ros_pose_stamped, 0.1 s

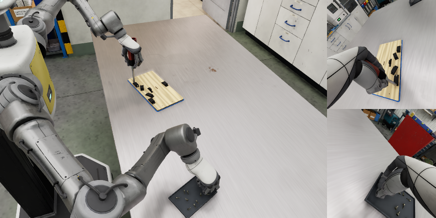R 607 -463 6, 3 2 -100, 50 -87 0, 0, tips 19 45 122, 20 57 123, 7 48 69, -11 46 62. L 496 221 129, -4 2 -100, -77 64 4, 19, tips 16 -32 133, 20 -68 135, 4 -66 133, -11 -46 60. Base. Camera 327 -848 794, 22 70 -67, 95 -30 0
right_pose: {position: {x: 0.6070, y: -0.4628, z: 0.0057}, orientation: {x: -0.966, y: -0.260, z: -0.017, w: 0.003}}
right_gripper: {position: 0.0000}
right_thumb: {thumb_x: 0.0188, thumb_y: 0.0452, thumb_z: 0.1221}
right_index: {index_x: 0.0199, index_y: 0.0569, index_z: 0.1228}
right_middle: {middle_x: 0.0073, middle_y: 0.0485, middle_z: 0.0693}
right_ring: {ring_x: -0.0107, ring_y: 0.0460, ring_z: 0.0620}
left_pose: {position: {x: 0.4960, y: 0.2210, z: 0.1292}, orientation: {x: 0.423, y: -0.906, z: -0.017, w: 0.011}}
left_gripper: {position: 0.0192}
left_thumb: {thumb_x: 0.0155, thumb_y: -0.0316, thumb_z: 0.1334}
left_index: {index_x: 0.0197, index_y: -0.0676, index_z: 0.1354}
left_middle: {middle_x: 0.0043, middle_y: -0.0665, middle_z: 0.1332}
left_ring: {ring_x: -0.0112, ring_y: -0.0464, ring_z: 0.0604}
base: {forward: 0.0000, left: 0.0000, turn_left: 0.000}

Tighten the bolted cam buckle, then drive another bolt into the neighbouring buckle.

right_pose: {position: {x: 0.6067, y: -0.4627, z: 0.0036}, orientation: {x: -0.966, y: -0.260, z: -0.017, w: 0.004}}
right_thumb: {thumb_x: 0.0178, thumb_y: 0.0503, thumb_z: 0.1202}
right_index: {index_x: 0.0199, index_y: 0.0531, index_z: 0.1219}
right_middle: {middle_x: 0.0073, middle_y: 0.0485, middle_z: 0.0692}
right_ring: {ring_x: -0.0107, ring_y: 0.0461, ring_z: 0.0620}
left_pose: {position: {x: 0.4978, y: 0.2207, z: 0.1505}, orientation: {x: 0.424, y: -0.906, z: -0.019, w: 0.011}}
left_gripper: {position: 0.0046}
left_thumb: {thumb_x: 0.0115, thumb_y: -0.0747, thumb_z: 0.1115}
left_index: {index_x: 0.0215, index_y: -0.0411, index_z: 0.1239}
left_middle: {middle_x: 0.0052, middle_y: -0.0512, middle_z: 0.1260}
left_ring: {ring_x: -0.0112, ring_y: -0.0456, ring_z: 0.0608}
